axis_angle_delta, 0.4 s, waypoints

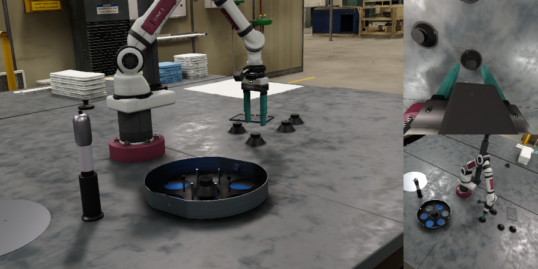R 198 321 74, 0 0 -100, 100 2 0, 53. Camera 1169 -741 435, -73 63 -27, 66 75 -5

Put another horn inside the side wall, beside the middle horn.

position: 0.1 -0.4 -3.4; rotation: 0.73 -0.68 -0.06 0.4; gripper: 4.3
